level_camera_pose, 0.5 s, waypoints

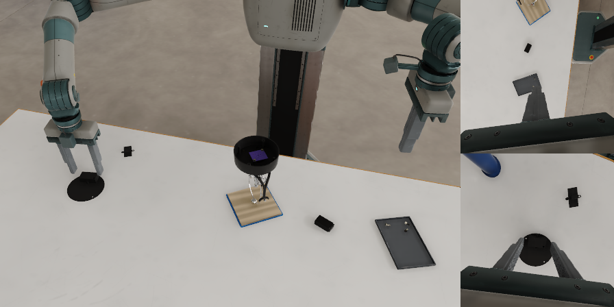R -422 822 816, 1 100 0, 99 -1 -10, 68. L 388 597 661, 0 100 0, 8 0 100, 0. Base. Camera 1626, 0 68 73, 100 1 0
R394706454501600500599499490068 L597649415500600500508500600000 B500500500

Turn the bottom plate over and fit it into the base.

R394712454500600500600500491068
